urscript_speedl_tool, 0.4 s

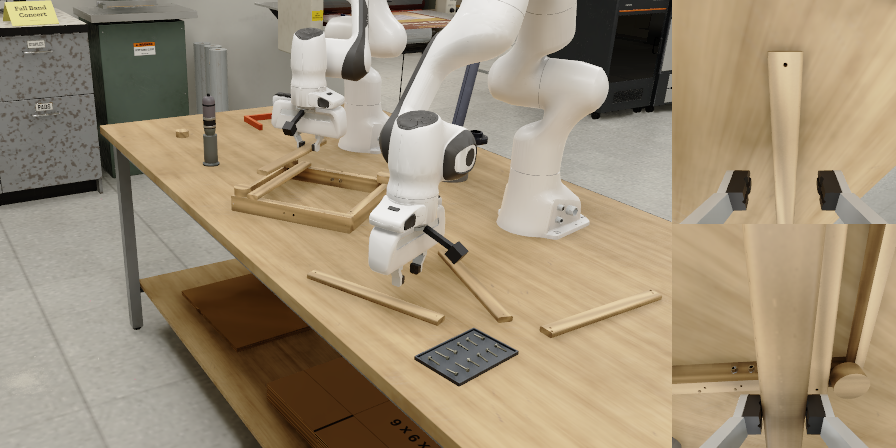R -57 538 1815, 0 100 2, -89 -1 46, 28. L 142 582 1182, 0 100 0, -60 0 -80, 46. Camera 658, 1 38 92, 100 -3 0

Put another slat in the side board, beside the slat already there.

speedl(in_tool([0.013, -0.025, 0.045, 0.00, 0.01, -0.12]), a=5) # right
rq_move(195) # right
speedl(in_tool([0.000, 0.000, 0.000, 0.00, 0.00, 0.00]), a=5) # left
rq_move(108) # left
